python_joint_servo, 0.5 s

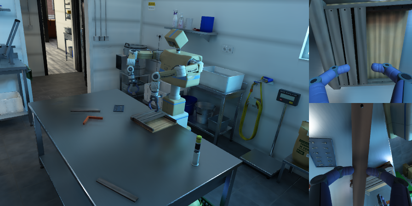R joints 94 24 -104 84 -59 13 5, 451 -117 141, 2 36 -93, -86 49 17, 24, tips 0 -22 131, 0 19 130. L joints 93 18 -109 63 -73 10 49, 485 240 102, 1 -1 -100, -5 100 -1, 43, tips 0 30 130, 0 -30 130. Torso joints 506. Base. Camera 1642 1631 894, -60 -71 -37, -78 62 7
right.servo_j([1.648, 0.413, -1.812, 1.464, -1.024, 0.228, 0.079])
right.gripper.move(0.024)
right.move_thumb(0.000, -0.022, 0.131)
right.move_index(0.000, 0.019, 0.130)
left.servo_j([1.622, 0.312, -1.910, 1.096, -1.275, 0.172, 0.853])
left.gripper.move(0.043)
left.move_thumb(0.000, 0.030, 0.130)
left.move_index(0.000, -0.030, 0.130)
torso.move(0.506)
base.move(0.000, 0.000, 0.000)

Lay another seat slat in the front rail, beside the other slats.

right.servo_j([1.521, 0.571, -1.730, 1.536, -0.768, 0.296, -0.154])
right.gripper.move(0.009)
right.move_thumb(0.000, -0.010, 0.124)
right.move_index(0.000, 0.002, 0.121)
left.servo_j([1.614, 0.522, -1.822, 1.286, -1.097, 0.312, 0.533])
left.gripper.move(0.044)
left.move_index(0.000, -0.030, 0.131)
torso.move(0.516)
